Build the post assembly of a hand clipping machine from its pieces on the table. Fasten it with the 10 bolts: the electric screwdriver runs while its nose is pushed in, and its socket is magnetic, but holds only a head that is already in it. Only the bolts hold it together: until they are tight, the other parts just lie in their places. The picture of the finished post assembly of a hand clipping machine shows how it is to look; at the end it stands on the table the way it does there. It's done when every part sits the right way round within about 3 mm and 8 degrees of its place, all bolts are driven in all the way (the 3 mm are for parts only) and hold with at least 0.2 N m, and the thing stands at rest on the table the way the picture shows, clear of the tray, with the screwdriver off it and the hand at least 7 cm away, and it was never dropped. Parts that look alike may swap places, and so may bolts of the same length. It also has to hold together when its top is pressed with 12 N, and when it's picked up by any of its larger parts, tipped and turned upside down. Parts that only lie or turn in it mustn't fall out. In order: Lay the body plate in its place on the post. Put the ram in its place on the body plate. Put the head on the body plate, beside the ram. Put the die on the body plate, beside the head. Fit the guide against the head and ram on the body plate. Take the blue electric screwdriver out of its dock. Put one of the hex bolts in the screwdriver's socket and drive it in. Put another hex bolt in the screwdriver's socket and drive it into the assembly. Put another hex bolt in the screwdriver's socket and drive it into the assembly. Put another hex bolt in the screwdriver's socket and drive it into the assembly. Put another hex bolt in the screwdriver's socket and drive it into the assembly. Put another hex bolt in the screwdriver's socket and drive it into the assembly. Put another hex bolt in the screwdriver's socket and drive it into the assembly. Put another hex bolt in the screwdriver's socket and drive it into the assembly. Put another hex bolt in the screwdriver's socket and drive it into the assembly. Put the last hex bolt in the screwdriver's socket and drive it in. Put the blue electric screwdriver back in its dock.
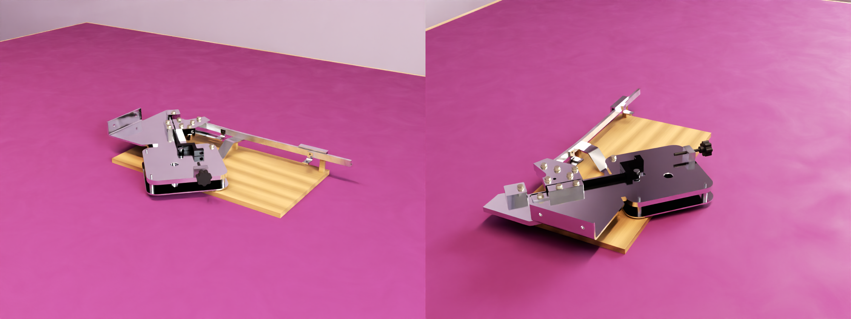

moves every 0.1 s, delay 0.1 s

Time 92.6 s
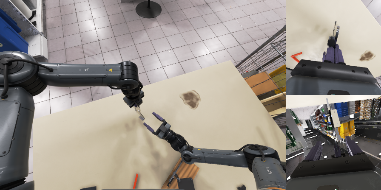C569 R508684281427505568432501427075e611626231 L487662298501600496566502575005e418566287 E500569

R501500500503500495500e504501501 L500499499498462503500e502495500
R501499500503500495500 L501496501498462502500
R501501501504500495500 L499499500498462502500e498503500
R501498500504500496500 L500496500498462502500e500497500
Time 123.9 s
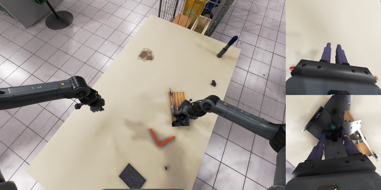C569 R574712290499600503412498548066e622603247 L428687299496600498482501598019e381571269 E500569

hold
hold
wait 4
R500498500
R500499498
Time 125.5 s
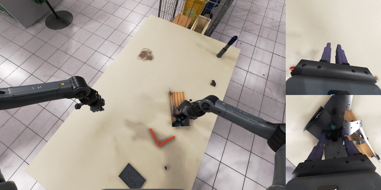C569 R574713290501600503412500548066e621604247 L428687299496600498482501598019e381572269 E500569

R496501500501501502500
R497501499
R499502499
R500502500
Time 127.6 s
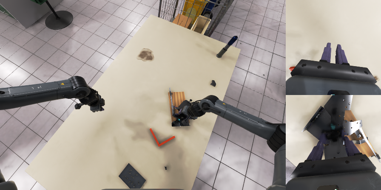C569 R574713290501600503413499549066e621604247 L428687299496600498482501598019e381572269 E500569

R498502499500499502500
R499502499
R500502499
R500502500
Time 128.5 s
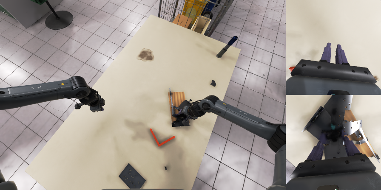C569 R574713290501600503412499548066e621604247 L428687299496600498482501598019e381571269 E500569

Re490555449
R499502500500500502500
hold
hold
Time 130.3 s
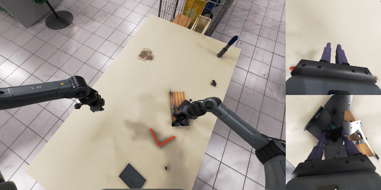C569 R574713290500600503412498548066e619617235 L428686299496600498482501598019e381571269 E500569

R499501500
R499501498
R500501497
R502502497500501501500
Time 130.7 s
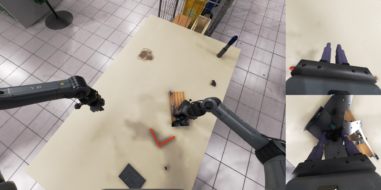C569 R574713290500600503412499548066e619617234 L428686299496600498482501598019e381571269 E500569

R503503499
R504504500
R503503502500501501500
R502503503
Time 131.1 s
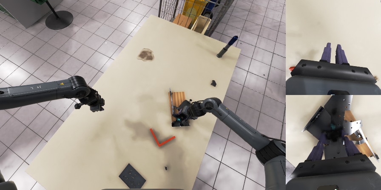C569 R574713290500600503412499548066e619617234 L428686299496600498482501598019e381571269 E500569

R501502502
R500502502
R499501500501499501500
R499501498500498501500
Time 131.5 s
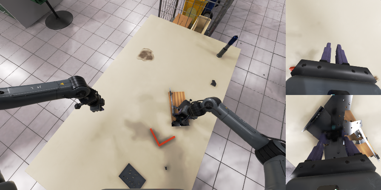C569 R574713290501600503413499549066e619617234 L428686299496600498482501598019e381571269 E500569

R500500498
R502501497
R503502498
R503503500500501501500
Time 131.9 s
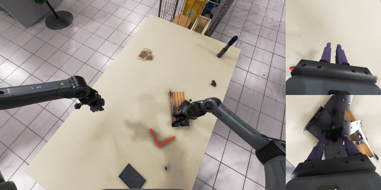C569 R574713290500600503412499547066e619617234 L428686299496600498482501598019e381571269 E500569

R502503501
R502503503500501501500
R501503503
R499502503501501501500
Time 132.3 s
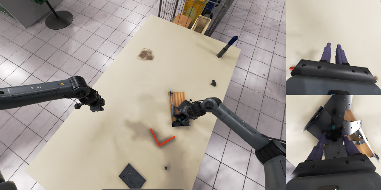C569 R574713290501600503412499548066e619617234 L428686299496600498482501598019e381571269 E500569

R499501502
R499500500
hold
R500501499
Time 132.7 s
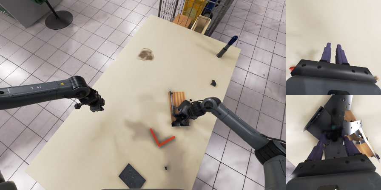C569 R574713290501600503413499549066e619617234 L428686299496600498482501598019e381571269 E500569

R501502499500499502500
R502502499
R502503500500499501500
R502503501
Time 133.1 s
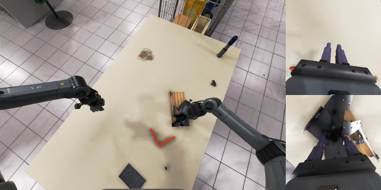C569 R574713290500600504412498548066e619617234 L428686299496600498482501598019e381571269 E500569

R501502501
R500502501
R500501501
R499501501500501501500
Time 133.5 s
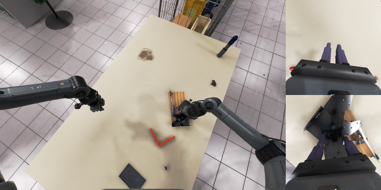C569 R574713290500600503412499548066e619617234 L428686299496600498482501598019e381571269 E500569

hold
R500502500501501501500
hold
R500501500500500502500
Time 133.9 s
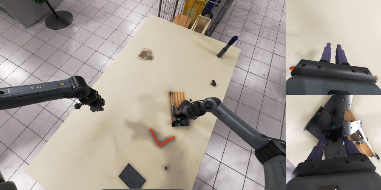C569 R574713290501600503413499549066e619617234 L428686299496600498482501598019e381571269 E500569

hold
R500501500500499501500
hold
hold
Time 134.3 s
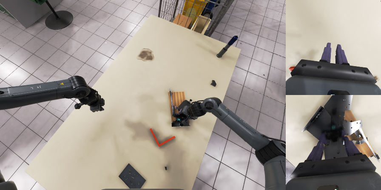C569 R574713290501600503412499548066e619617234 L428686299496600498482501598019e381571269 E500569

Re476537466
hold
R503502497
hold
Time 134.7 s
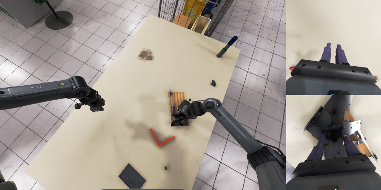C569 R573713291500600503412499548066e613626227 L428687299496600498482501598019e381571269 E500569

hold
hold
hold
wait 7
R500502503
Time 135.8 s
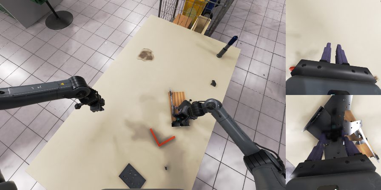C569 R574713290501600503412499548066e612627226 L428687299496600498482501598019e381571269 E500569

hold
R499501501
R499501499501499502500
R500501498
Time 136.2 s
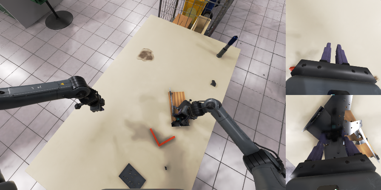C569 R574713290501600503412499548066e612627226 L428687299496600498482501598019e381571269 E500569

R501501498
R503502499
R503502500500501501500
R503503502
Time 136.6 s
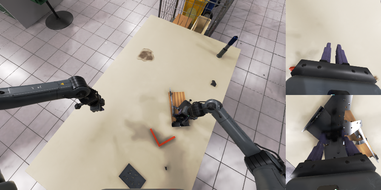C569 R574713290500600504412498547066e613627225 L428687299496600498482501598019e381571269 E500569

R502502503500501501500
R501502503500501501500
R499502503
R499501501
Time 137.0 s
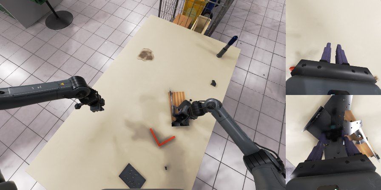C569 R574713290501600503413499549066e612627226 L428687299496600498482501598019e381571269 E500569

R499501500
R499500499
R500501498500499501500
R501501498500498501500
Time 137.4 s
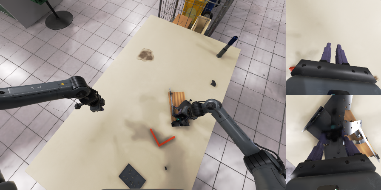C569 R574713290500600504413499549066e612627226 L428687299496600498482501598019e381571269 E500569

R502502499
R502502500
R502502501
R501502502
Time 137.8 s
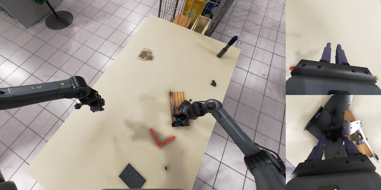C569 R574713290500600503412499547066e613627226 L428687299496600498482501598019e381571269 E500569

R500502502500501501500
R499501502
R499501501501501502500
R499501500501502502500
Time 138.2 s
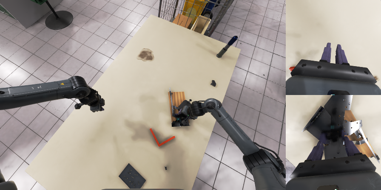C569 R574713290501600503412499548066e612627226 L428687299496600498482501598019e381571269 E500569

R500502500
hold
R501502500500499501500
hold
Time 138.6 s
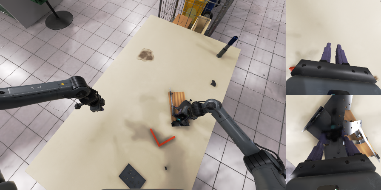C569 R574713290501600503413499549066e612627226 L428687299496600498482501598019e381571269 E500569

R501501501
R501501501500499501500
hold
hold
R501501500
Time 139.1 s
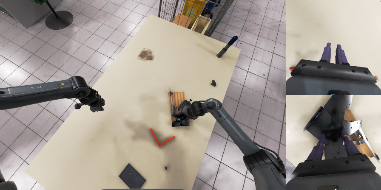C569 R574713290501600503412499548066e612627226 L428687299496600498482501598019e381571269 E500569

hold
hold
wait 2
Re484517484
hold
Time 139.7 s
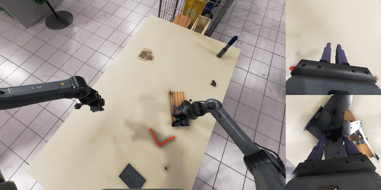C569 R574713290501600503412499547066e612627226 L428687299496600498482501598019e381571269 E500569

R499501499500501502500
hold
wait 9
R497502498
R496502497
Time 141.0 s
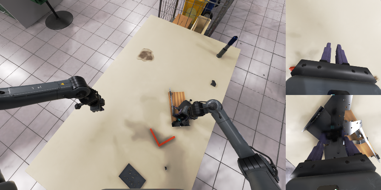C569 R574713290500600503412499548066e608632222 L428687299496600498482501598019e381572269 E500569

R498502495500499501500
R501502496
R503502499
R504502502
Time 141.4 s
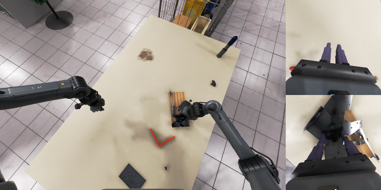C569 R574713289501600504412499547066e609632221 L428687299496600498482501598019e381572269 E500569

R503502504
R500502505
R496502504501501502500
R494501503501501502500
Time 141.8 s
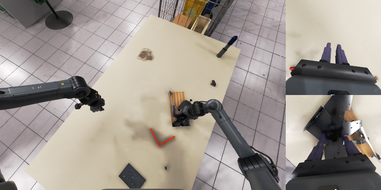C569 R575713290501600503412500548066e608632223 L428687299496600498482501598019e381571269 E500569

R494501500501501502500
R495501498
R498502496
R501502497
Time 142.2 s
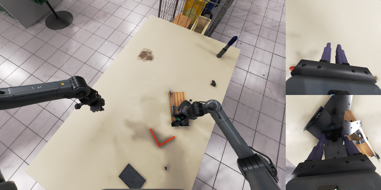C569 R574713290501600504413499549066e608632222 L428687299496600498482501598019e381572269 E500569

R503502498
R504502499499499501500
R503503501
R500502503500499501500
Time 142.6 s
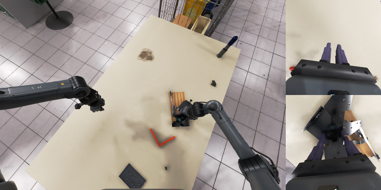C569 R574713290501600503412499548066e609632222 L428687299496600498482501598019e381572269 E500569

R498502502
R497501502
R496501501
R496501499
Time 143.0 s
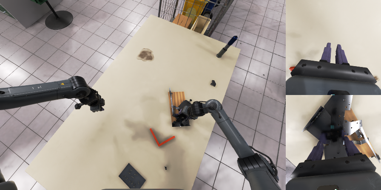C569 R574713290501600503412500548066e608632223 L428687299496600498482501598019e381572269 E500569

R497501498501501502500
R498501498
R500502499500501502500
R501503501499501502500
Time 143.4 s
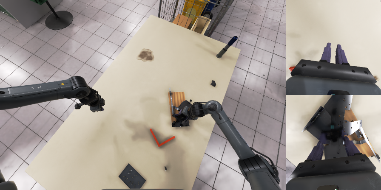C569 R574713290501600504412499548066e608632221 L428687299496600498482501598019e381571269 E500569

R500503502
R500503503
R499502503
R498501502501499502500
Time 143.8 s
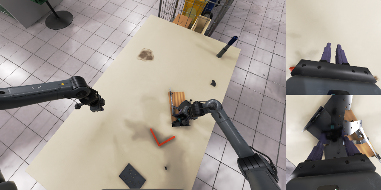C569 R574713290501600503413500549066e608632223 L428687299496600498482501598019e381571269 E500569

R497501501501498502500
R497501500
R498501499
R499501498
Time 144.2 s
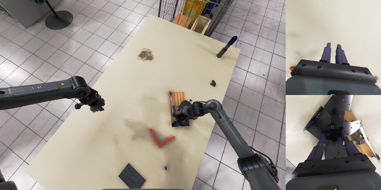C569 R574713290501600503412499548066e608632222 L428687299496600498482501598019e381572269 E500569

R500502499
R500502500
R500502501500501501500
R500502502500502501500
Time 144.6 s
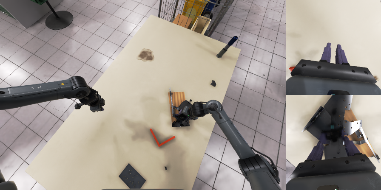C569 R574713290500600503412499547066e608632222 L428687299496600498482501598019e381571269 E500569

R499501503
R498501502
hold
R497501501
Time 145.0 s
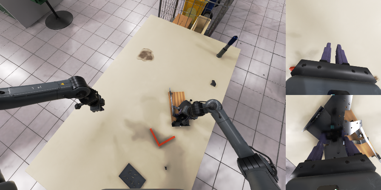C569 R574713290501600503413500549066e608632222 L428687299496600498482501598019e381572269 E500569

R498501500
R498501499501499502500
R499502499500498502500
hold
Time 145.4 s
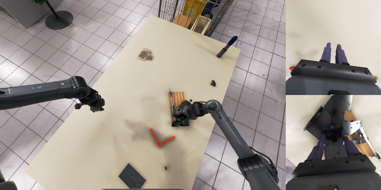C569 R574713290501600504413499549066e608632222 L428687299496600498482501598019e381572269 E500569

R500502500
hold
R499502501
hold
R498501502501501501500
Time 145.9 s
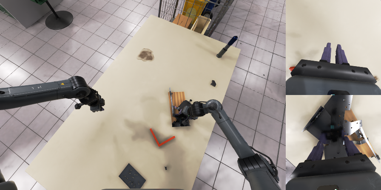C569 R574713290501600503412499548066e608632222 L428687299496600498482501598019e381572269 E500569

hold
hold
R499501501500500502500
hold
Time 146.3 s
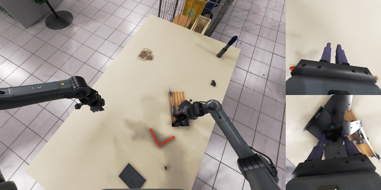C569 R574713290501600503412500548066e608632222 L428687299496600498482501598019e381571269 E500569

hold
Re482516487
hold
hold
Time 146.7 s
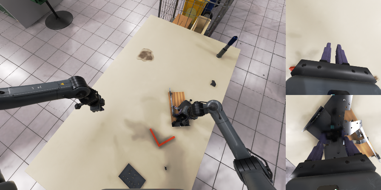C569 R574713290501600503413499548066e605634220 L428687299496600498482501598019e381571269 E500569

hold
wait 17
R501502499
R502501499
R502501501500499501500
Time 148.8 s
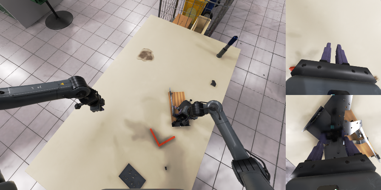C569 R574713290501600503412499548066e603636219 L428687299496600498482501598019e381571269 E500569

R502502502
R501502503500499501500
R499501503
R498501503
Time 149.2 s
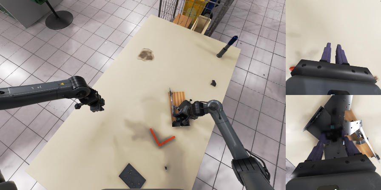C569 R574713290501600503412500547066e603636220 L428687299496600498482501598019e381571269 E500569

R497501502501501502500
R497501500
R498501499501501502500
R499501499
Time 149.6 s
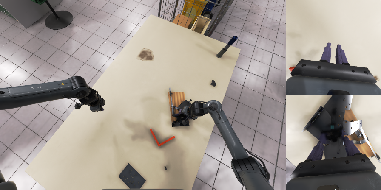C569 R574713290501600503412499548066e603636219 L428687299496600498482501598019e381571269 E500569

R500501500500501502500
R501502501
R501503502
R500503503
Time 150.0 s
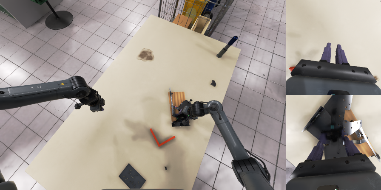C569 R574713290500600503413499549066e603636219 L428687299496600498482501598019e381571269 E500569

R499503503501499501500
R498502502501498501500
R498501501501498502500
R498500500
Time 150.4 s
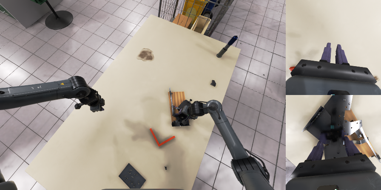C569 R574713290502600503412500548066e603636220 L428687299496600498482501598019e381571269 E500569

R499501499
hold
R500502500500501501500
R501503501
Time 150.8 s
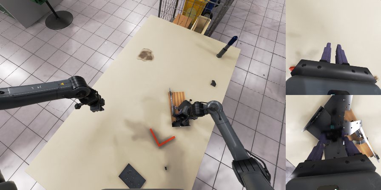C569 R574713290501600504412499547066e604636219 L428687299496600498482501598019e381571269 E500569

R501503502500501502500
R500502502500502502500
R499502503
R498502502
